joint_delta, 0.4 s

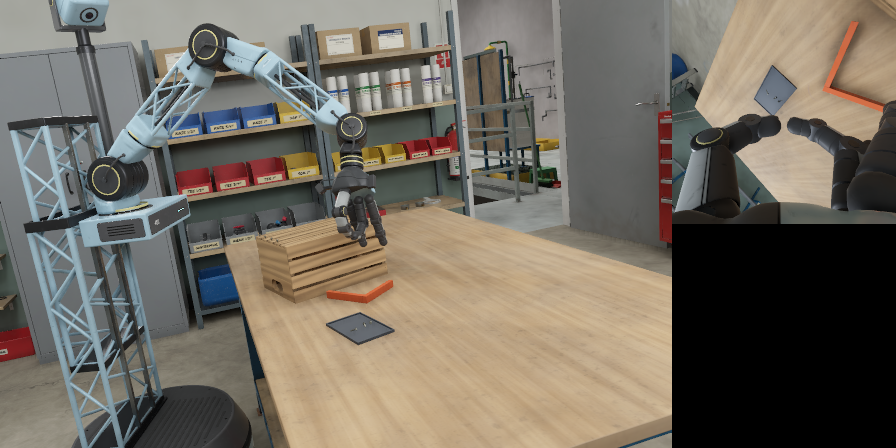R joints 7 46 -10 87 -26 50 -63, 767 -300 943, -10 -44 -89, 38 81 -44, 7, tips 0 -16 158, 30 125 157, 0 14 160, -30 122 159. Torso joints 505. Base. Camera 860 -1593 1250, -10 97 -20, 99 7 -13

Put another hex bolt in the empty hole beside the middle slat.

R612547522451641456166499t500499500i500500500m500500500r500503497 T502 B500500500
